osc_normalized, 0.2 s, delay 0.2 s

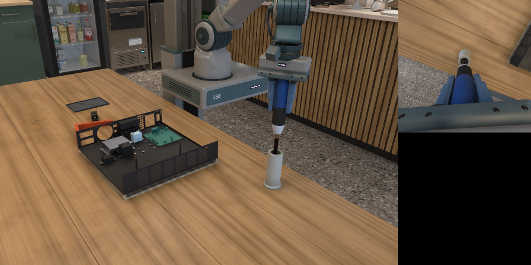R 612 -230 986, 1 -1 -100, -89 -46 -1, 32. Base. Camera 1146 -867 1304, -73 54 -43, 59 81 0

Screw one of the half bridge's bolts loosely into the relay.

[-0.025, -0.010, 0.137, 0.001, -0.001, -0.015, 0.99, 0.000, 0.000, 0.000]
